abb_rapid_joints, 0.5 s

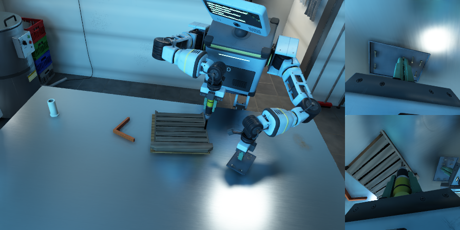R joints 128 19 -93 100 99 -89 80, 467 -34 186, -1 0 -100, -1 100 0, 32. L joints 96 32 -77 87 71 -89 127, 556 179 15, 0 -1 -100, -97 25 0, 2. Torso joints 377. Base. Camera 1493 109 937, -74 -24 -63, -36 93 7
T_ROB_R: MoveAbsJ [128.4,18.9,-93.1,99.9,98.9,-88.7,80.4], vmax, fine, tool0;
T_ROB_R: g_MoveTo 32.2;
T_ROB_L: MoveAbsJ [96.3,32.3,-77.1,86.5,71.1,-88.9,127.3], vmax, fine, tool0;
T_ROB_L: g_MoveTo 1.8;
Set_torso [376.7];
Set_base [0.0,0.0,0.0];

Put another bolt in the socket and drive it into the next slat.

T_ROB_R: MoveAbsJ [128.3,19.4,-93.1,101.1,98.4,-88.3,81.1], vmax, fine, tool0;
T_ROB_R: g_MoveTo 14.6;
T_ROB_L: MoveAbsJ [96.5,32.3,-77.0,86.7,71.3,-89.2,127.4], vmax, fine, tool0;
T_ROB_L: g_MoveTo 3.2;
Set_base [0.1,-0.2,0.0];
